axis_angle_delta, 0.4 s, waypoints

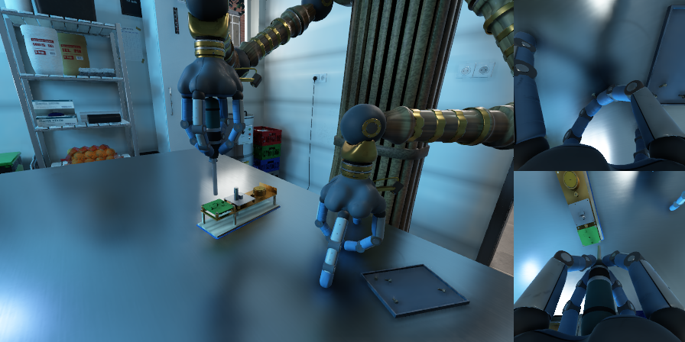R 711 44 229, 0 0 -100, 77 63 0, 24, tips 0 -21 178, 21 0 178, -1 23 178, -23 -1 178. L 501 268 5, 0 0 -100, -34 94 0, 0, tips 0 8 162, 134 0 167, 0 -7 162, -134 0 167. Base. Camera 945 519 345, -57 -76 -32, -80 60 1

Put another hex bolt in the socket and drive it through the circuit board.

right position: 0.0 0.0 0.1; gripper: 0.9; thumb: 0.1 2.8 -1.8; index: -3.9 0.0 -2.9; middle: 0.0 -3.9 -2.8; ring: 3.9 0.1 -2.9
left position: -0.5 -0.3 0.4; gripper: 0.1; thumb: 0.0 -0.3 -0.2; index: -1.4 0.0 0.8; middle: 0.0 0.5 -0.3; ring: 1.2 0.0 0.7
